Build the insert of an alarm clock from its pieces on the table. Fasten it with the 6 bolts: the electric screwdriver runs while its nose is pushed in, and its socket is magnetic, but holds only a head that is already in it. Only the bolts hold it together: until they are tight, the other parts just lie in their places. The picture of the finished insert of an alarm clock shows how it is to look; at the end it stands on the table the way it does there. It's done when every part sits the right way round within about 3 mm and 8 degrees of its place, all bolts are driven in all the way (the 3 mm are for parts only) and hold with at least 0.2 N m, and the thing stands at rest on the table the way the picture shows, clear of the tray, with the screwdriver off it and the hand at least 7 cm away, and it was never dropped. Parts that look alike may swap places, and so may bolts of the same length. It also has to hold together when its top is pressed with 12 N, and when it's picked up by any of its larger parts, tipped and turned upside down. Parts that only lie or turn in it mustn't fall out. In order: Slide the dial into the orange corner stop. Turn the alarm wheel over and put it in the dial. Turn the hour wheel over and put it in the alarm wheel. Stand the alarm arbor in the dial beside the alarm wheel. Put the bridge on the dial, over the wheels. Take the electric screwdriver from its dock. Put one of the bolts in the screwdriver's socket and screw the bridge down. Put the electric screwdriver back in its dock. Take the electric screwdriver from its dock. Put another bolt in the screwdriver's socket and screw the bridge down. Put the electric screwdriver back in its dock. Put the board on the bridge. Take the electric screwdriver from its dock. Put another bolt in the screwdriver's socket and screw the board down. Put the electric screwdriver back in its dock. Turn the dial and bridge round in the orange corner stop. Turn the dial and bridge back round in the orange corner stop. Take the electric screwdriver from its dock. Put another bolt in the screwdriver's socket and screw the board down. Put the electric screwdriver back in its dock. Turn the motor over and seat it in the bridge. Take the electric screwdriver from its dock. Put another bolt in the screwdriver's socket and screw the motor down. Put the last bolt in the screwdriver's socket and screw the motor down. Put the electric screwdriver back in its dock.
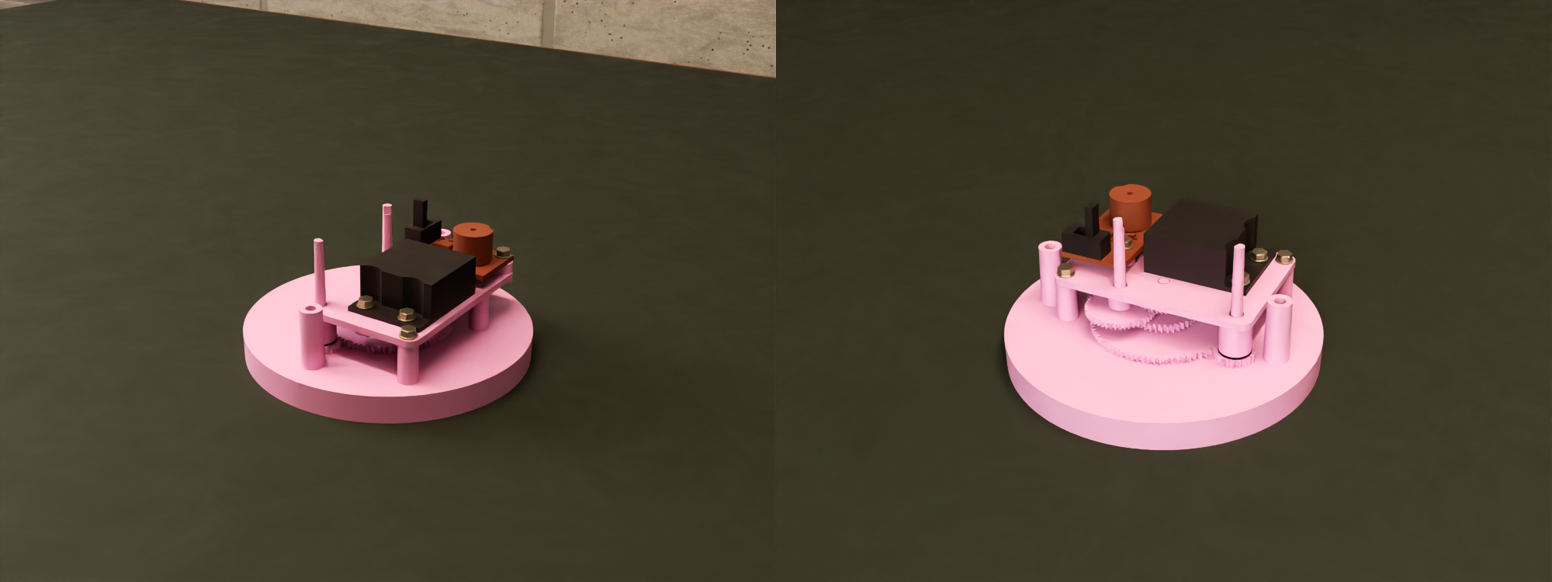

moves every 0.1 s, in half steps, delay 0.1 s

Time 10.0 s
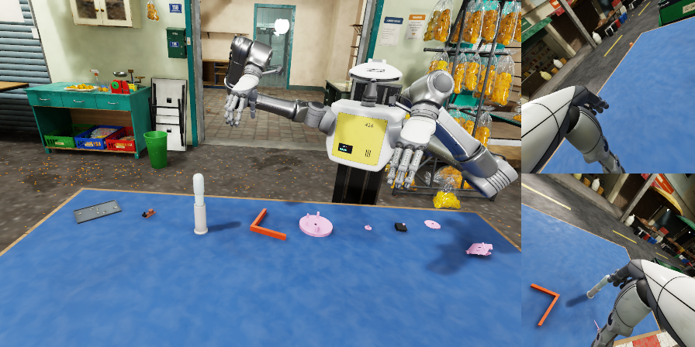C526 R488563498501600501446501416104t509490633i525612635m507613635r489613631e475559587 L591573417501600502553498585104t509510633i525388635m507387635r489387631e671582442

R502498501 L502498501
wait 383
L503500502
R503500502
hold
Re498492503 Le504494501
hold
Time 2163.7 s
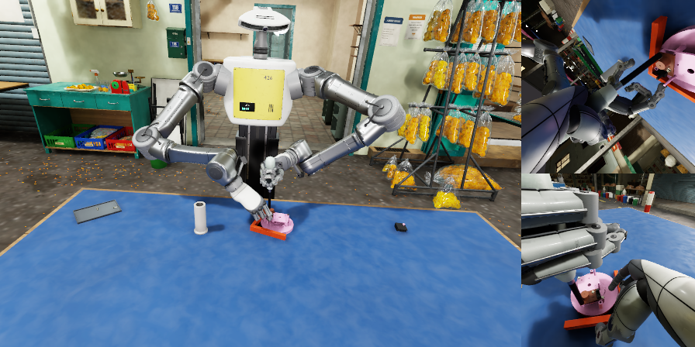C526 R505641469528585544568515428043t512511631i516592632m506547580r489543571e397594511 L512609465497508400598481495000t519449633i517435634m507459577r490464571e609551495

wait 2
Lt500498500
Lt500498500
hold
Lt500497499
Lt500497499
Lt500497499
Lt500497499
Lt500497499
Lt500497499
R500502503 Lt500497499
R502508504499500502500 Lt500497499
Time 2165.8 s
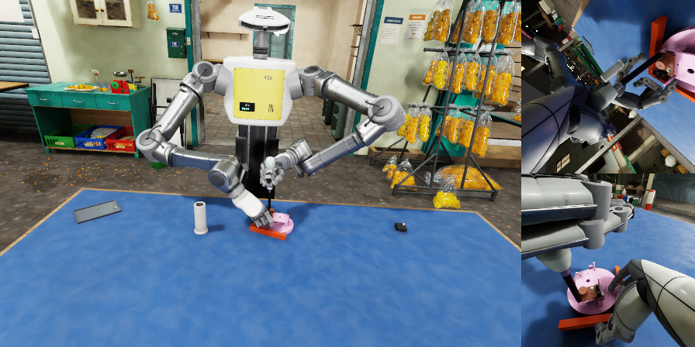C526 R507648469528585544568515428042t512511631i517590632m506547580r489543571e399597512 L512609465497507400598481495000t519449633i517435634m507459577r490464571e609551495

R499514504 Lt500498499
Ri499503501 Lt500497499
Ri498504501 Lt500497499
Ri498505501 Lt500498499
Ri498506501 Lt500498499
Lt500498499
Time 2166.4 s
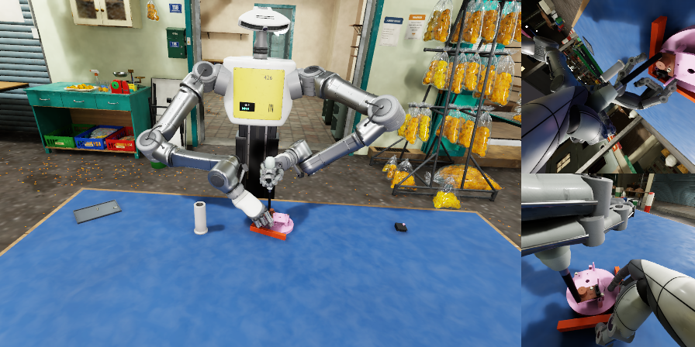C526 R507648469529586543568513427041t512511631i517589632m506547580r489543571e399598512 L512609465497507400598480495000t519449633i517435634m507459577r490464571e609552495

Ri497507501 Lt500498499
Ri497508501
hold
R498514506i497509501 L500496503t500498500
L500494503t500498500
Ri497510500 L500494500
L500494500t500497499
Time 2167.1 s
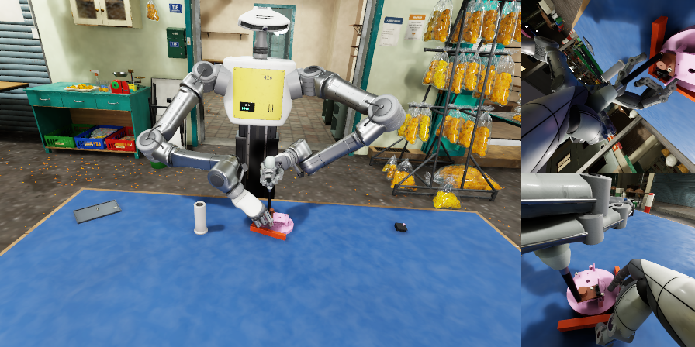C526 R507648469529586542568513428041t512511631i517589633m506547580r489543571e399598513 L512608466496507400598480495000t519449633i517435634m507459577r490464571e609551495

Ri497511500 L500494500t500497499
Ri496511500 L500494500t500497499
L500494500t500497499
Ri496512500 L500494503t500497499
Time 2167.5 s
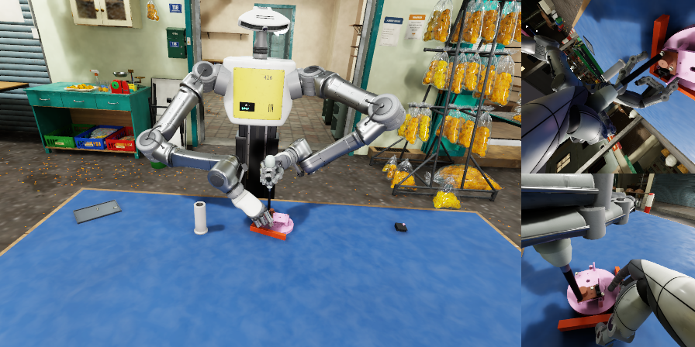C526 R507648469530586542568512428042t512511631i517589632m506547580r489543571e399598513 L512608465497507400598480495000t519449633i517435634m507459577r490464571e609551495

Lt500497499
Ri496513500 Lt500497499
L500498500t500497499
Lt500497499
Ri497514500 Lt500497499
R499512504 Lt500498499
R499500504 Lt500498499
R500490503i497514499 Lt500498499
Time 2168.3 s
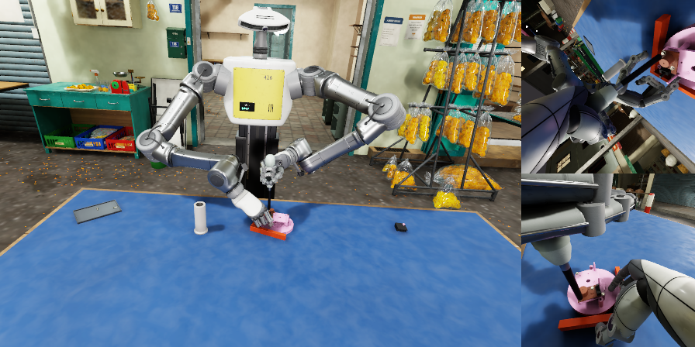C526 R506648469529586542568513428042t512511631i516590633m506547580r489543571e399598513 L512607466497507400598480495000t519449633i517435634m507459577r490464571e609551495

R502482501 Lt500497499
R502478501i499501499 Lt500497499
R499484502i502491500 Lt500498499
R498494503i503489501 Lt500498499
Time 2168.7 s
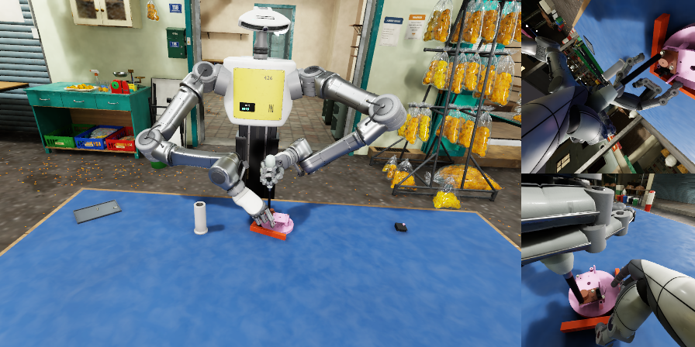C526 R507645469528585544568515428049t512511631i513604632m506547580r489543571e399596511 L512607465497507400598481495000t519449633i517435634m507459577r490464571e609551495

Ri503491501 Lt500498499
Lt500498499
Ri500498500
hold
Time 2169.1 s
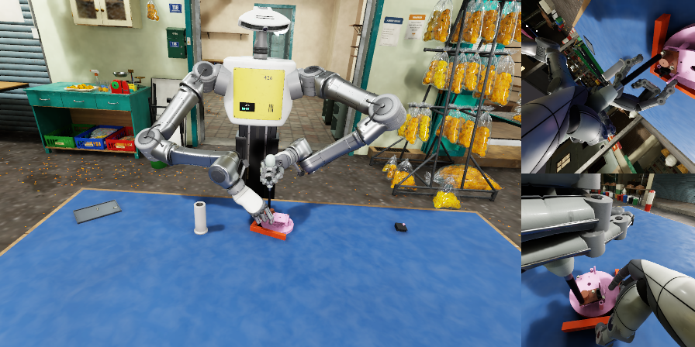C526 R507644469528585544568515428043t512511631i516592633m506547580r489543571e399596511 L512607465497507400598481495000t519449633i517435634m507459577r490464571e609551495

Lt500498500
Lt500498500
hold
Lt500497499
Lt500497499
Lt500497499
Lt500497499
Lt500497499
Lt500497499
Lt500497499
Lt500497499
Lt500497499
Lt500498499
Lt500498499
Lt500498499
Lt500497499
Lt500497499
Lt500498499
Lt500498499
Lt500498499
Lt500498499
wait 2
Lt500498500
Lt500498500
hold
Lt500497499
Lt500497499
Lt500497499
Lt500497499
Lt500497499
Lt500497499
Lt500497499
Lt500497499
Lt500497499
Lt500497499
Lt500498499
Lt500498499
Lt500498499
Lt500497499
Lt500497499
